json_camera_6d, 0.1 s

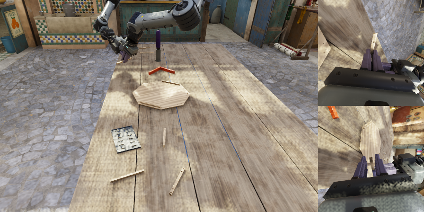R -187 -311 1295, 68 71 -17, 40 -56 -72, 26. L -205 -277 1248, -40 56 72, -67 -72 18, 8. Base. Camera 595, 1 -84 -54
{"right": {"position": [-0.187, -0.311, 1.295], "rotation": [0.613, -0.422, 0.668, 0.401, -0.562, -0.724], "gripper": 0.026}, "left": {"position": [-0.205, -0.277, 1.248], "rotation": [-0.619, 0.416, -0.666, -0.674, -0.716, 0.179], "gripper": 0.008}, "base": [0.000, 0.000, 0.000]}

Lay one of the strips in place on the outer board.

{"right": {"position": [-0.201, -0.326, 1.299], "rotation": [0.613, -0.423, 0.668, 0.401, -0.562, -0.724], "gripper": 0.026}, "left": {"position": [-0.206, -0.277, 1.248], "rotation": [-0.618, 0.417, -0.666, -0.675, -0.716, 0.179], "gripper": 0.000}, "base": [0.000, 0.000, 0.000]}
